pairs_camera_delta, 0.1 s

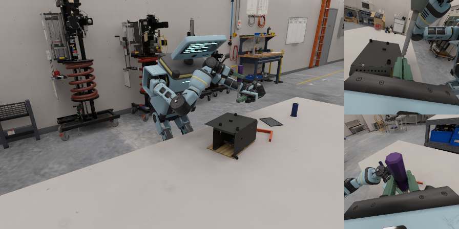R 418 -232 1282, 94 33 8, -4 35 -94, 28. L 424 -88 1342, -81 35 -47, -57 -27 78, 2. Base. Camera 624, -4 -94 -35

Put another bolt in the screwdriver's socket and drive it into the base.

R: position x=+0 y=+2 z=+1 grip=-28 | L: position x=+0 y=+0 z=+0 grip=+1 | base forward=+0 left=+0 turn_left=+0.0
